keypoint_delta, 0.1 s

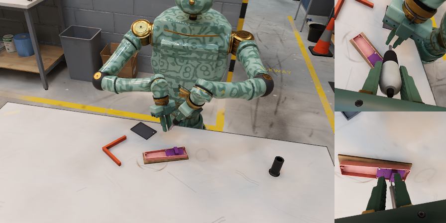R 39 868 1007, 22 92 -31, 81 0 59, 16. L 94 731 930, -29 87 41, 64 -14 75, 30. Base. Camera 1739, 3 61 79, 100 -5 0

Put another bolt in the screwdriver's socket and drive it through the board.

R500500500503501503496501498 L500499500481504477520496522 B500500500
